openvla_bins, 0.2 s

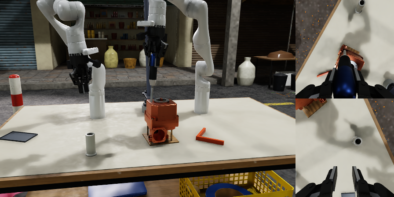R -271 -47 1100, 9 96 28, -34 29 -90, 30. L 27 -161 1114, -7 98 20, -66 -19 72, 32. Camera 513, 0 -97 -25

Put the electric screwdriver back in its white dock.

136 125 129 135 170 132 106 120 135 130 131 96 137 66
